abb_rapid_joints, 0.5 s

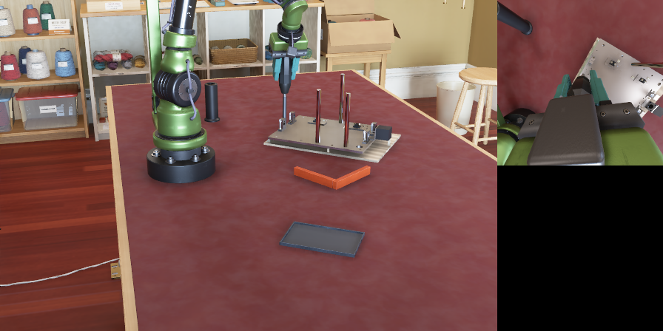R joints -28 6 -10 116 -134 -63 110, 319 197 179, 0 39 -92, 100 -1 0, 37. Camera -162 -1522 617, 20 91 -37, 98 -22 -1
MoveAbsJ [-28.4,6.2,-9.7,116.0,-134.1,-62.7,110.1], vmax, fine, tool0;
g_MoveTo 36.7;

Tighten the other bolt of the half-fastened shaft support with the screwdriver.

MoveAbsJ [-28.5,6.4,-9.6,116.6,-134.3,-61.5,109.4], vmax, fine, tool0;
g_MoveTo 20.4;
